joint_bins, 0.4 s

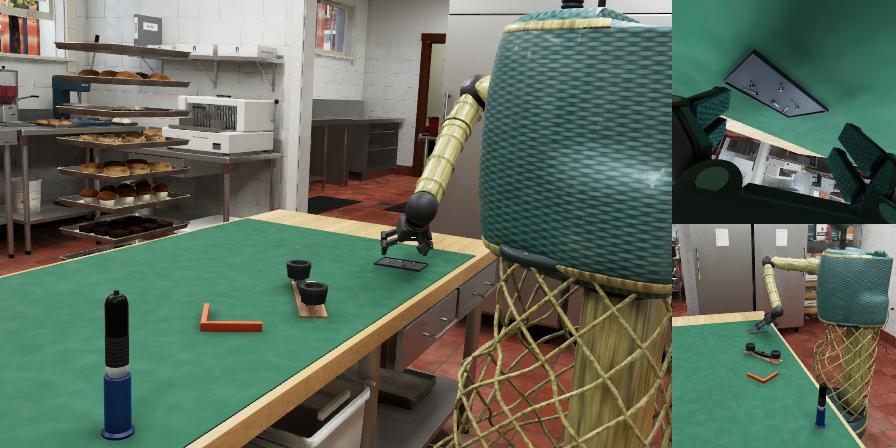R joints 95 38 38 130 -147 -94 -26, 577 -278 68, 54 -52 -67, 69 72 0, 112. Torso joints 736. Base. Camera -456 1397 523, 60 -78 -20, -78 -62 5

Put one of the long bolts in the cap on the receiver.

130 119 123 121 145 117 150 255 122 128 128 128
